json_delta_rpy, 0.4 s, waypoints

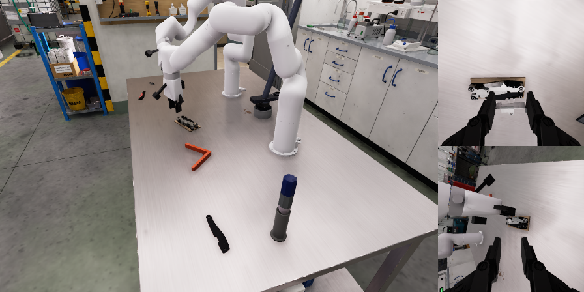R 471 -221 231, 8 80 -59, 35 -58 -74, 32. L 473 -31 111, -1 -5 -100, 40 -92 4, 47. Camera 621 1123 645, -26 -79 -56, -95 31 0

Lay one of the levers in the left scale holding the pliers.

{"right": {"position": {"x": 14.7, "y": -93.3, "z": -28.0}, "rotation": {"roll": -9.4, "pitch": -7.7, "yaw": 7.9}, "grip": 0.40}, "left": {"position": {"x": 5.3, "y": -11.3, "z": -41.1}, "rotation": {"roll": 2.7, "pitch": -0.9, "yaw": -8.1}, "grip": 0.41}}
